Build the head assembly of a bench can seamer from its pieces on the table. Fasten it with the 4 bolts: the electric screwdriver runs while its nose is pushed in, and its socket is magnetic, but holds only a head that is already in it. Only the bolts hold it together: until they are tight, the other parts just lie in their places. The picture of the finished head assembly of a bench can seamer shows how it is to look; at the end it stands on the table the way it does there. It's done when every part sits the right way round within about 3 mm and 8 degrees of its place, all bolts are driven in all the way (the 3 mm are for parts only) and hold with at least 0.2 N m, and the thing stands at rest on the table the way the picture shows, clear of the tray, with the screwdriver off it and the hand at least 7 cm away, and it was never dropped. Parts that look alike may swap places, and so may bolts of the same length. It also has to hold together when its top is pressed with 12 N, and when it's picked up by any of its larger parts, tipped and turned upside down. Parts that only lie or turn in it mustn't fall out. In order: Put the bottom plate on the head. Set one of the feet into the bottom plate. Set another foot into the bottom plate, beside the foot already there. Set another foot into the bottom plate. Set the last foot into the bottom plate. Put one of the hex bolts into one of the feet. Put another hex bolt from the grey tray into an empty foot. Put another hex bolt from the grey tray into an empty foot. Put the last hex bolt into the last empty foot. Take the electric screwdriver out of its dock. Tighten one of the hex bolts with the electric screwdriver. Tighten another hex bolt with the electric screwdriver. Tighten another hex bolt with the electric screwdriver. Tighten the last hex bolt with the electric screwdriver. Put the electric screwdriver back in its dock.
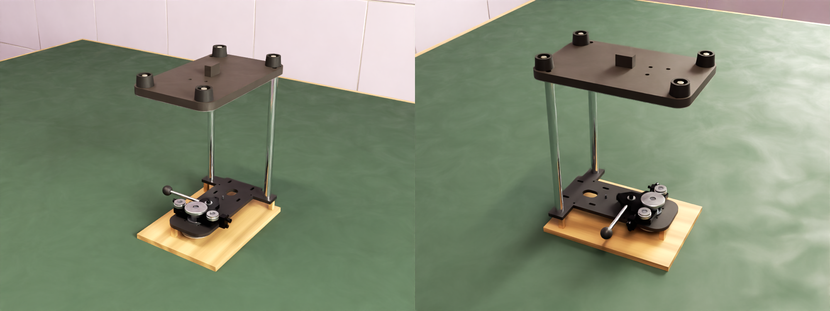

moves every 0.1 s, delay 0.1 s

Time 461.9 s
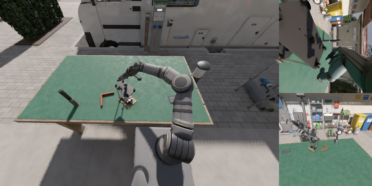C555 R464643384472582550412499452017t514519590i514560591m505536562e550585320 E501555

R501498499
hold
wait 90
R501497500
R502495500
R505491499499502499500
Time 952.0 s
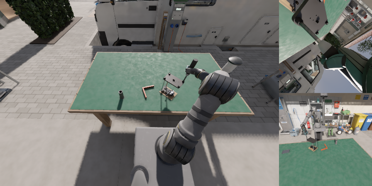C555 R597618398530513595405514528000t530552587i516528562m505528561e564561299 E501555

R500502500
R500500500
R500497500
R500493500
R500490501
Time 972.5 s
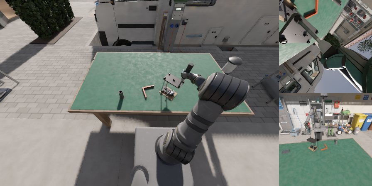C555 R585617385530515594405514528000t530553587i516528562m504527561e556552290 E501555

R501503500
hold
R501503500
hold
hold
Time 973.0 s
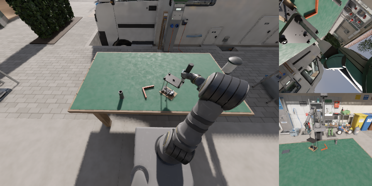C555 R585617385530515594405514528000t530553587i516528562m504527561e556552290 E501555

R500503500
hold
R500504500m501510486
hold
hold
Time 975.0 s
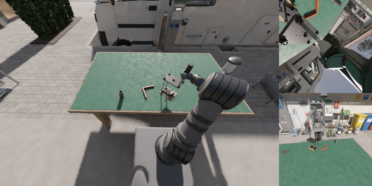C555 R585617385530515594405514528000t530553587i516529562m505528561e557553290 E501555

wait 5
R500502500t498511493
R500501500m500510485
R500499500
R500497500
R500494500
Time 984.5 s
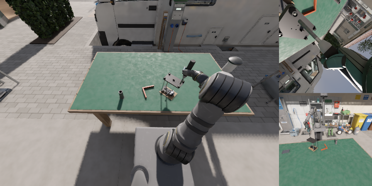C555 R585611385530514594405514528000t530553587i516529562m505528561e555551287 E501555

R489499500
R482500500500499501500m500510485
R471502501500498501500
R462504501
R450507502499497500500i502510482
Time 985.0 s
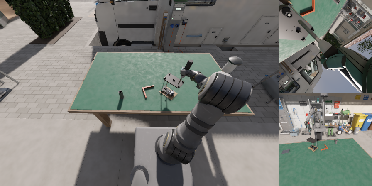C555 R581611385530514595405514528000t530553587i516529562m505528561e553550286 E501555

R441511503499496500500
R434512503499496500500
R432514503499496500500
R431515502499496500500
R431515502499495500500t499511492
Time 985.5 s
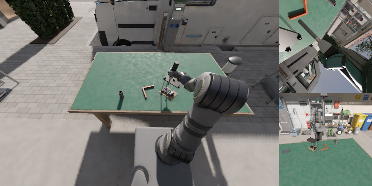C555 R559615387526514596404514524000t530553587i516529562m505527561e548548284 E501555

R430515502499495500500
R430515502499496500500
R429514502500496500500
R429515501500496500500
R429516501499496501500t498510494m499510486
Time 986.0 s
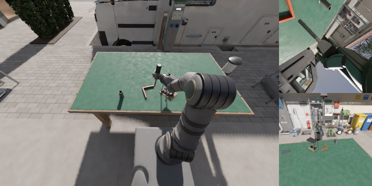C555 R531621388520514597403514518000t531553586i516528562m505527561e543549287 E501555

R430515501499496501500
R430515502499495500500
R431514503499495500500
R431515503499495500500
R431515503m500510486
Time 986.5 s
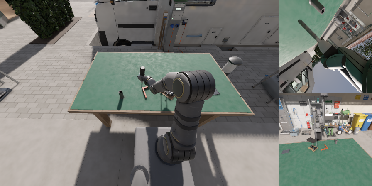C555 R504627389515514598402514513000t531553586i516528562m504527561e536552294 E501555

R431516502500496500500
R430516501500496500500t497510493
R432516502500495500500
R436515502
R444514503499496501500m501510486
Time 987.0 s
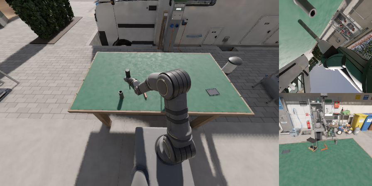C555 R477634390510513599401514508000t531553586i516528562m504527561e526559302 E501555

R452513502
R462511501499497501500
R471509500
R482507500
R490504500500499500500
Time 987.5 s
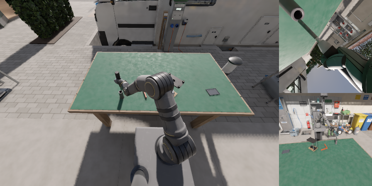C555 R458639391506514599401514504000t530554586i516529562m505527561e517567307 E501555

R497502501
hold
hold
R501499500m500510486
hold
hold
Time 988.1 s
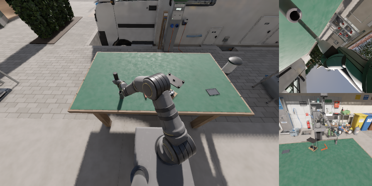C555 R455641391505514599401514503000t530554586i516529562m505527561e516569308 E501555

hold
Ri501510482
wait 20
Rt497510494
hold
hold
Rt498510494i502510481m500510486
hold
hold
hold
hold
R501499499
R502500499
R502501498
R502502497
R502503497i502510482
R502504498
R502504499
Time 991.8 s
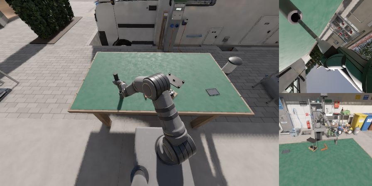C555 R455642390505513599401514503000t530553587i516528562m505527561e515569308 E501555

R502505500t498510493
R502505500
R502505500
R502504499
R501503500
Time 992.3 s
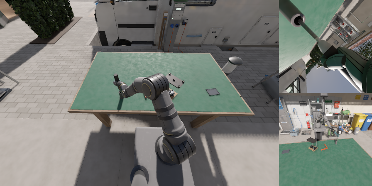C555 R456644390505514599401514503000t530553586i516528562m505527561e515571309 E501555

R501502500
R501501500
hold
Rt499510494
hold
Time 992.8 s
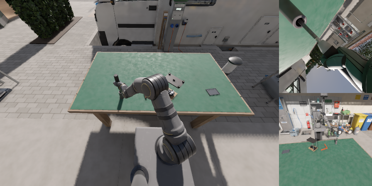C555 R456645390505513599401514503000t531553586i516528562m505527561e515571309 E501555

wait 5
R501499500
R501501500
R501505500
R501511500
R501518500t497510493
R501523500
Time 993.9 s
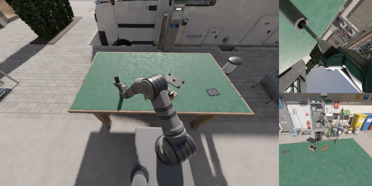C555 R456648390505514599401514503000t531553587i517528562m505527561e514573310 E501555

R501527500i501510482
R501529500
R501529499
R501526499
R501522499
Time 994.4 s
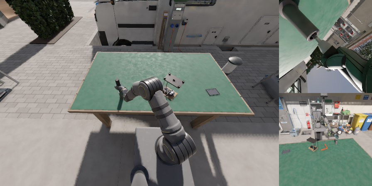C555 R456659390505513599401514504000t530554586i516529562m505527561e512580313 E501555

R501516500
R501512500
R501507500
hold
hold
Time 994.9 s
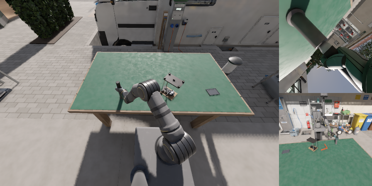C555 R456665390505513599401514503000t530554586i516529562m505528561e510585315 E501555

hold
R501500500499500500500
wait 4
Ri502510482
hold
R501499499500500500500t499501500i501503495m500504495
Rt499496505i500501504m500504498
Rt497483514i501507526m500507513
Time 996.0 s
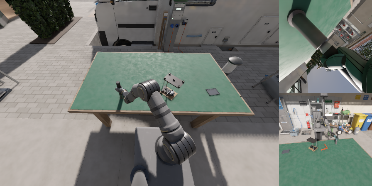C555 R456665390505514599401514503000t530553586i516529562m504528561e510586315 E501555

Rt491460519i502531542m499528536
Rt489452513i503554537m499553540
Rt486457505i500551519m499549530
Rt490471498i500534501m500538510
Rt492485497i499514497
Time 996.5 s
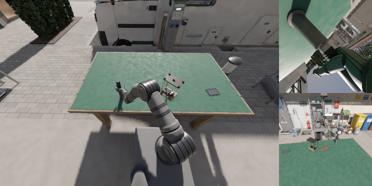C555 R456665390505514599401514503054t520506606i519574607m503571605e510586315 E501555

Rt496492498i500506498m500510499
Ri500503499m500505499
hold
hold
hold
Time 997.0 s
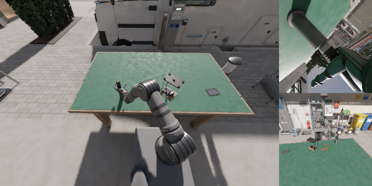C555 R456665390505514599401514503080t513490603i518590604m504590605e510586315 E501555

R501499497
R500499493
R500498485
R500498477
R500496468
R500494460e498485491
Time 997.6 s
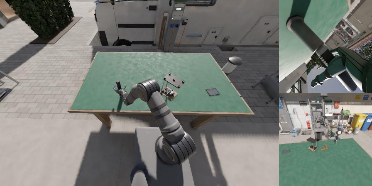C555 R455665385505514599401514503080t513490603i518589604m504590605e510584314 E501555

R499489454
R499486451
R498484452
R499483456
R499486464
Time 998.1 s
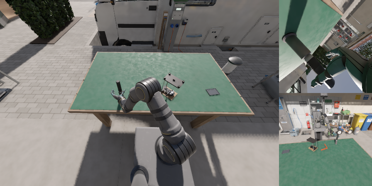C555 R455661368505514599401514503080t513490603i518589604m504590605e509577310 E501555

R500490473
R501494484
hold
hold
hold
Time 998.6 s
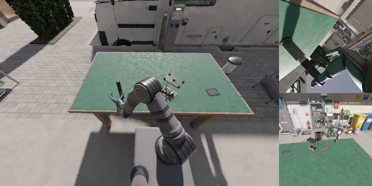C555 R454657359505514599401514503080t513490603i518589604m504590605e508572306 E501555

hold
hold
hold
hold
hold
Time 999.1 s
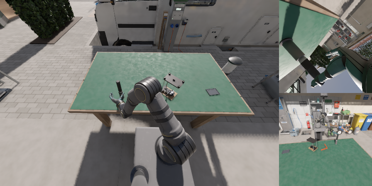C555 R454657359505514599401514503080t513490603i518589604m504590605e508572305 E501555

hold
hold
hold
hold
hold
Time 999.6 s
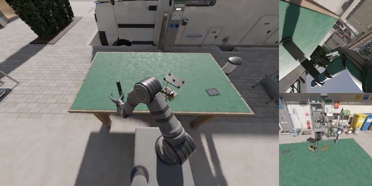C555 R454657359505514599401514503080t513490603i518589604m504590605e508572305 E501555

done
